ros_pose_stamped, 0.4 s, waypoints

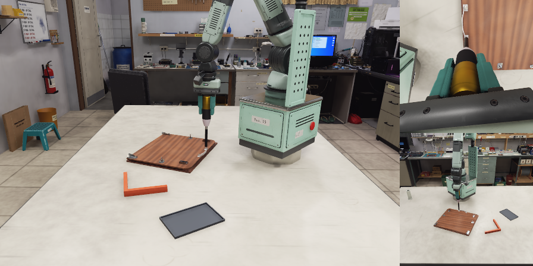R 204 191 179, 0 1 -100, 84 55 0, 34. Camera -596 1012 487, 67 -66 -33, -70 -72 1
pose: {position: {x: 0.2042, y: 0.1906, z: 0.1785}, orientation: {x: -0.476, y: -0.880, z: -0.002, w: 0.003}}
gripper: {position: 0.0344}

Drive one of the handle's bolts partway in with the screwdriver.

pose: {position: {x: 0.2042, y: 0.1906, z: 0.1745}, orientation: {x: -0.476, y: -0.880, z: -0.002, w: 0.003}}
gripper: {position: 0.0005}
